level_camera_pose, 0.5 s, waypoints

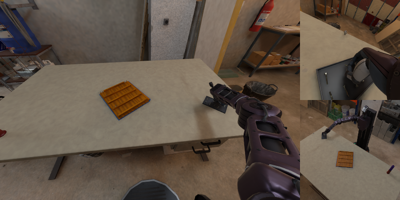R 473 535 502, 0 95 31, 100 0 0, 0, tips 15 34 89, 16 45 91, 6 37 54, -8 36 49, -18 34 45. Base. Head -5 45. Camera 543, 0 71 70, 100 0 0
R618634376500595531600500500000t500500500i500500500m500500500r500500500l500500500 B500500500 E500500

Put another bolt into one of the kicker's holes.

R618632376500595531600500500000t500502499i500498499m500500501r500499501l500500501
